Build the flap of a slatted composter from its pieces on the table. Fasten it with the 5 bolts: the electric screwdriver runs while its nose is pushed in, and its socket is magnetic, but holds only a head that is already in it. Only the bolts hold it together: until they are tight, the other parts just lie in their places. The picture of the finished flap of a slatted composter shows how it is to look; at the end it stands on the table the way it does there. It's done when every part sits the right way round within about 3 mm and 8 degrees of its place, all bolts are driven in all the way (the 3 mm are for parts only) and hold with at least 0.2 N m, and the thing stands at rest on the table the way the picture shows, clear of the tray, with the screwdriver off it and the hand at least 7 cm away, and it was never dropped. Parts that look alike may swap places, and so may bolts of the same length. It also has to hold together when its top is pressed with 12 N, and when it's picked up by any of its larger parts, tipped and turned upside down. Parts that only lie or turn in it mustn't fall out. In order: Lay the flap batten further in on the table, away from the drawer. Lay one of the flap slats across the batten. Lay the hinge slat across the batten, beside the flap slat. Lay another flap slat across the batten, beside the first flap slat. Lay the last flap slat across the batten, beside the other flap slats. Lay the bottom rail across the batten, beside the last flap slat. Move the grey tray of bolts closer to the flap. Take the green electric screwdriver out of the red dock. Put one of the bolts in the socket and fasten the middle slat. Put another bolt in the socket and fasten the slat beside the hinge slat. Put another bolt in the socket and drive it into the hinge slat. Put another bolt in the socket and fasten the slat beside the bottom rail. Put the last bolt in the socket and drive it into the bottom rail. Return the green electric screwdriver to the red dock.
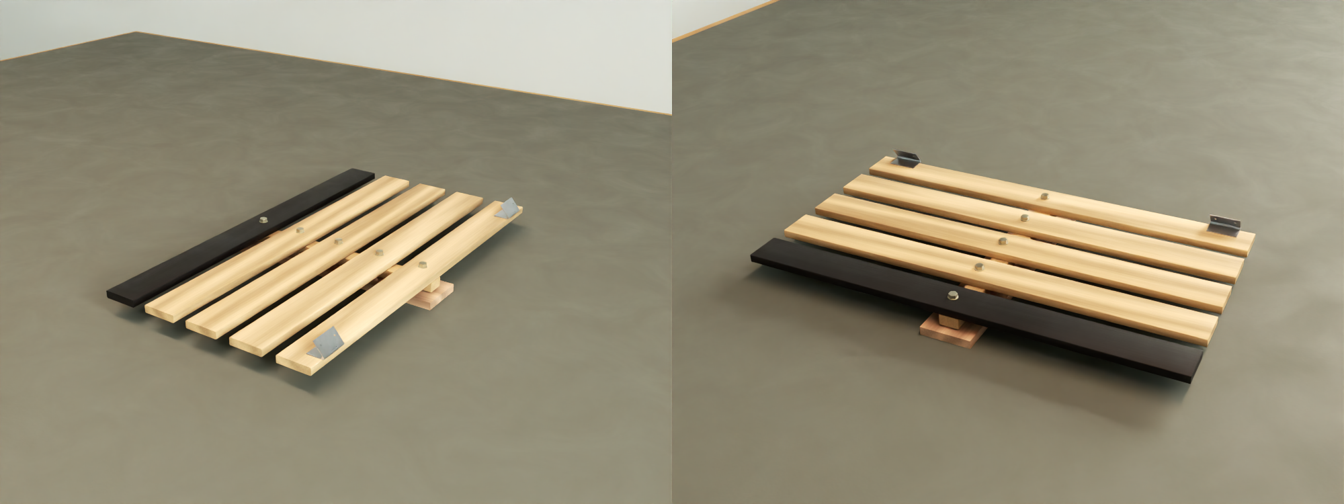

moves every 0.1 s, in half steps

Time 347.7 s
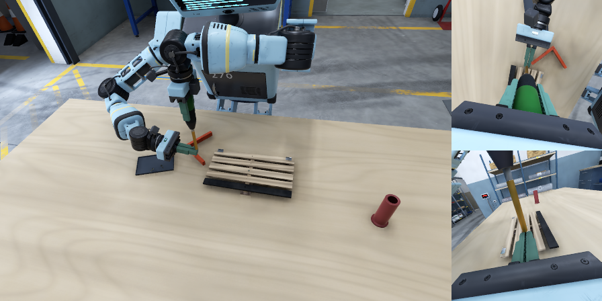C545 R460667419596515476475500403002e368648498 L460627419500600499525501597037e537580420

hold
hold
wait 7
R500500500500500500514
R500502500500500500510
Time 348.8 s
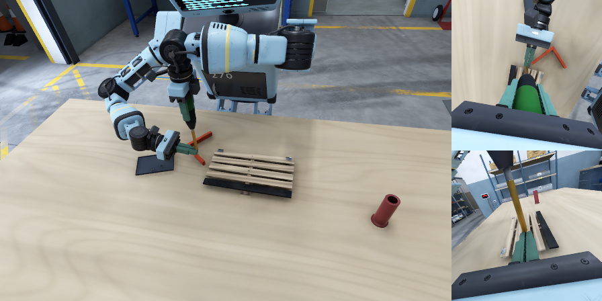C545 R460667419596515476475500403002e368648498 L460627419500600500525500597037e537580420

hold
hold
hold
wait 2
L514498498500490500500
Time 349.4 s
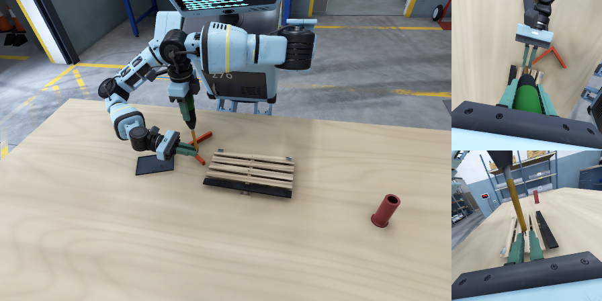C545 R460667419596515476475500403012e368648498 L460626419500600500524500597037e537580420

L531496493500474500500
R512504498501500504500 L553502491500456500500
R529512493502500510503 L568512496500442500500
R551518489503500518500 L577518501500434500500e578488493
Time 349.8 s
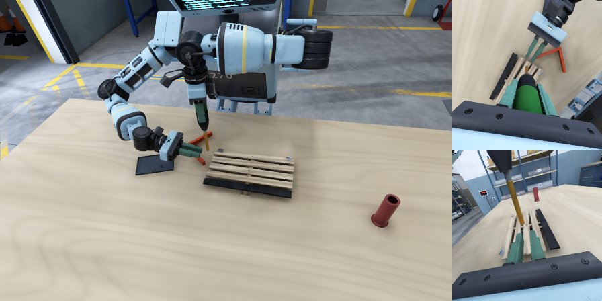C545 R464669418595520476475500403015e369648496 L472629418500600499489501599037e547579418

R567522489506500523494 L580518505500432500500
R577524489506500525500 L580518507500432500500
R581524488507500527500 L579520509502432500500e576492503
R581522488507500527500 L578522507502432500500
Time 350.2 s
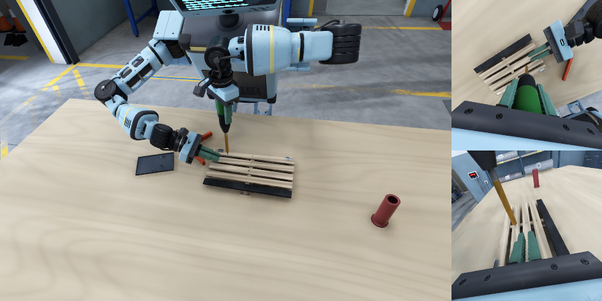C545 R481674416590538478476500403007e374640480 L489633420499600499442500581037e565577418

R581518486507500527493 L578522505500432500500
R579522489509500527500 L576526505500438500500e571500514
R577522489508500525500 L570528504500446500500
R563526489505502519500 L553528503502464498500
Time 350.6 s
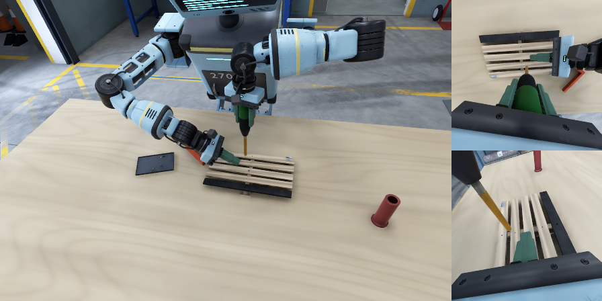C545 R498678413581555480476500403000e387624459 L505640420499600499413500549037e581578420

R543528489502502514500 L530526499500484498500
R527528493 L512520498
R517524495 L504508499500500500500
R510516496
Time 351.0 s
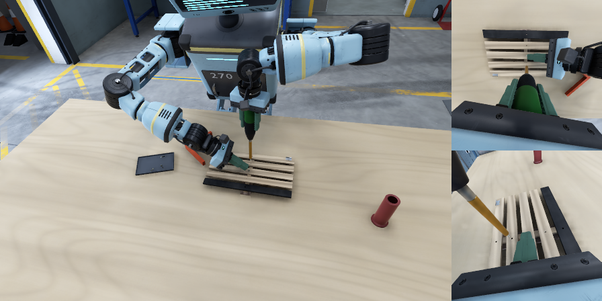C545 R504684412578559480476500403000e397620452 L508643420500600499411500546037e584580420

hold
R502500500
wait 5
L500498500
hold
hold
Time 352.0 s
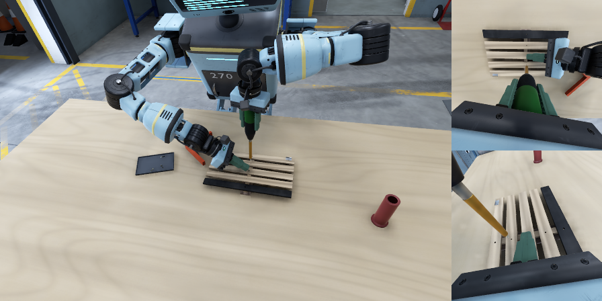C545 R504684411578559480476500403000e397620452 L508643420500600499411500546037e584580420

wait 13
L500500500
L500506498
L499508496
L500508498
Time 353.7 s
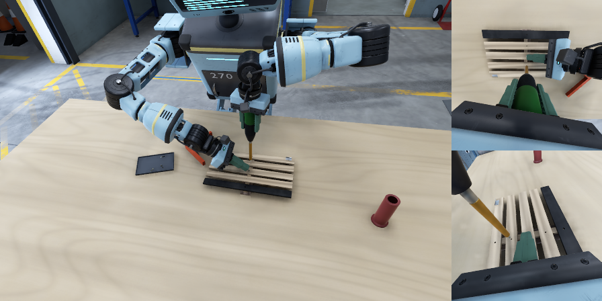C545 R504684411578559480476500403000e397620452 L508645420500600499411500546037e584581420

L500506500
L500504500
L500504500
hold
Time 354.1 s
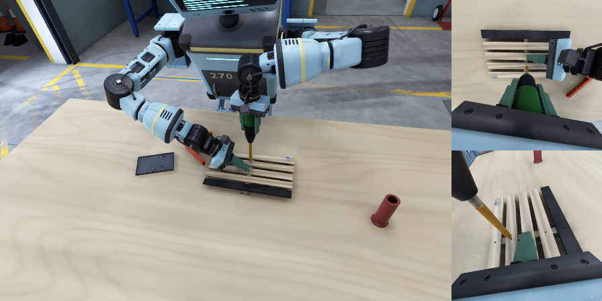C545 R504684411578559480476500403000e397620452 L508647420500600499411500546037e584581420

L500502500
L500502500
L500502500
L500504500
L500506500
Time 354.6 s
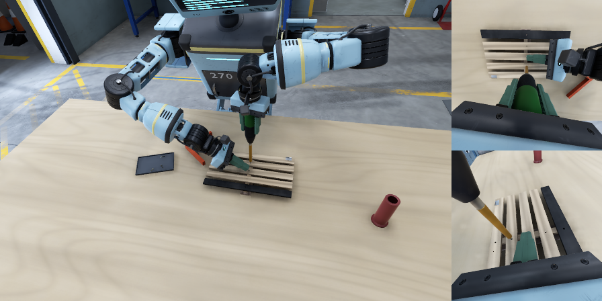C545 R504684412578559480476500403000e397620452 L508647420500600499411500546037e584582419

L500510500
L500512500
L500498500
hold
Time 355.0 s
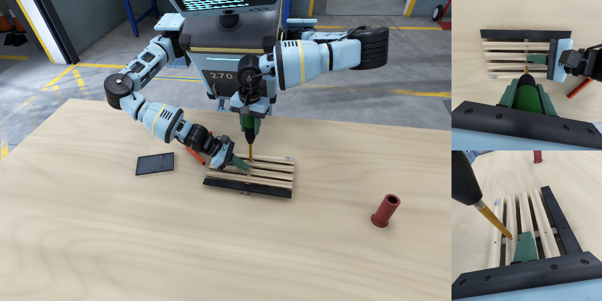C545 R504684412578559480476500403000e397621452 L508647420500600499411500546037e584582419

hold
hold
hold
hold
hold
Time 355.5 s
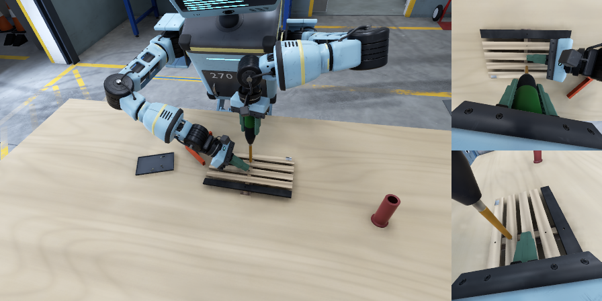C545 R504684411578559480476500403000e397620452 L508648420500600500411500546037e584582419

hold
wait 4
R500504500 L500500500
R500508500 L500502500
R500510500 L498504500
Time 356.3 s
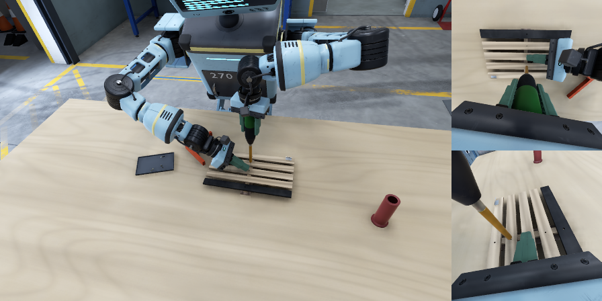C545 R505685411579558480476500403000e397621452 L508648420500600499411500546037e584582419

R500512502 L498504500
R498514502 L500508500
L500510500
L500512500
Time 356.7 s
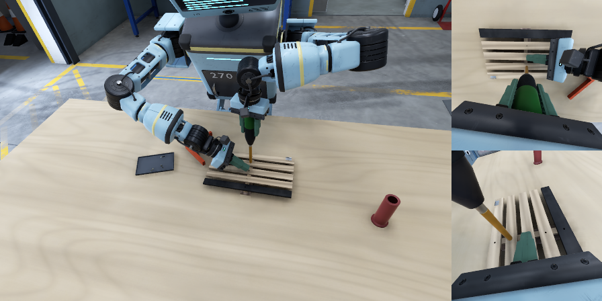C545 R505685411579558480476499403000e397622452 L508649420500600499411501546037e584583419

L500514498
L500514498
hold
hold
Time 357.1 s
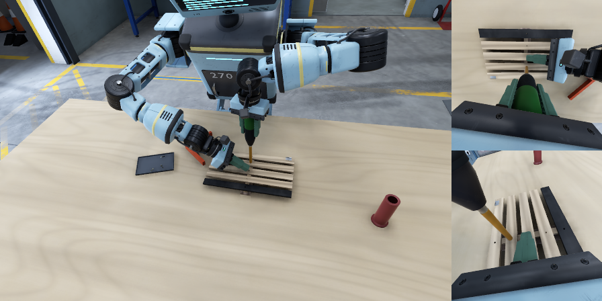C545 R505685411579558480476499403000e397622452 L508650420500600499411501546037e583583419

hold
hold
hold
L502512500
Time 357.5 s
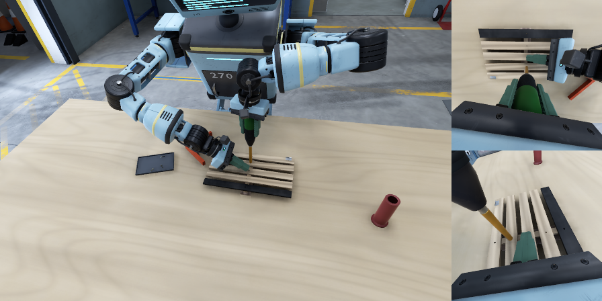C545 R505685411579557480476499403000e397622452 L508650420500600499411501546037e583583419

hold
hold
L500512498
hold
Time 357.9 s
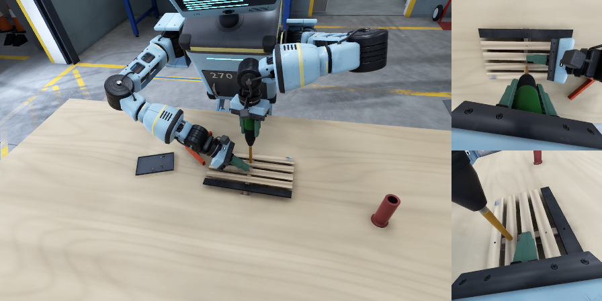C545 R505685412579557480476499403000e397622452 L508650420500600499411500546037e584584419

hold
hold
hold
L502512500
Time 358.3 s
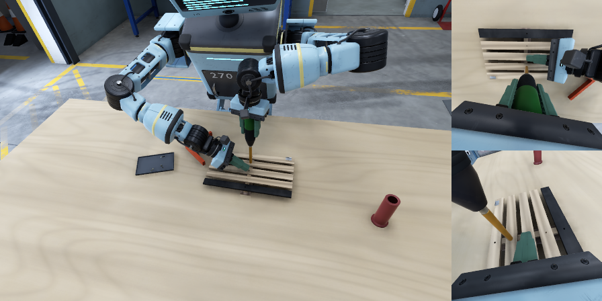C545 R505685412579557480476499403000e397622452 L508650420500600499411500546037e584584418

hold
L500512498
L500512498
hold
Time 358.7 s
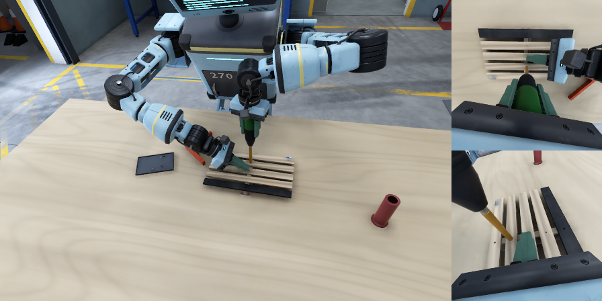C545 R505685412579557480476499403000e397622452 L508650420500600499411500546037e584584418

hold
L500512500
hold
hold
